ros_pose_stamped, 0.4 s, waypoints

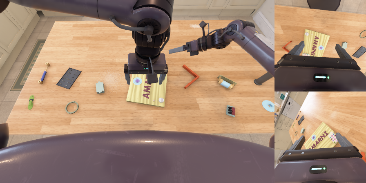R 633 -210 191, 24 80 -55, 62 -56 -54, 110. L 374 -30 291, 0 1 -100, 0 100 1, 110. Base. Head 0 62. Camera 121 -2 686, 47 0 -89, 0 -100 0
right_pose: {position: {x: 0.6331, y: -0.2099, z: 0.1910}, orientation: {x: -0.846, y: -0.249, z: -0.258, w: 0.396}}
right_gripper: {position: 0.1100}
left_pose: {position: {x: 0.3744, y: -0.0298, z: 0.2915}, orientation: {x: 0.000, y: -1.000, z: -0.003, w: 0.001}}
left_gripper: {position: 0.1100}
base: {forward: 0.0000, left: 0.0000, turn_left: 0.000}
head: {pan: -0.001, tilt: 1.082}

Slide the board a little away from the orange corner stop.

right_pose: {position: {x: 0.6450, y: -0.1617, z: 0.2036}, orientation: {x: -0.804, y: -0.455, z: -0.237, w: 0.299}}
left_pose: {position: {x: 0.3746, y: -0.0302, z: 0.2915}, orientation: {x: 0.000, y: -1.000, z: -0.003, w: 0.001}}
head: {pan: 0.000, tilt: 1.080}
